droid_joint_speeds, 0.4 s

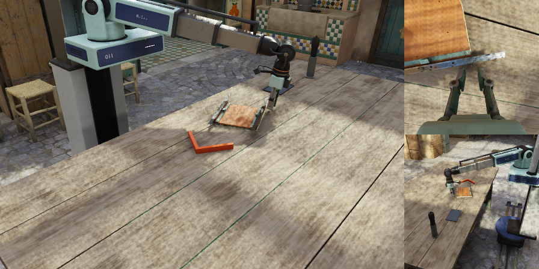R joints -30 79 140 140 2 -87 14, 645 354 41, -13 -4 -99, -27 96 0, 26. Torso joints 680. Base. Camera 1292 -750 610, -60 63 -50, 73 68 0

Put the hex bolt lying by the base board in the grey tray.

[-0.02, -0.02, -0.014, -0.014, -0.04, 0.15, 0.02, 0.78, 0.000, 0.000, 0.000, 0.000]
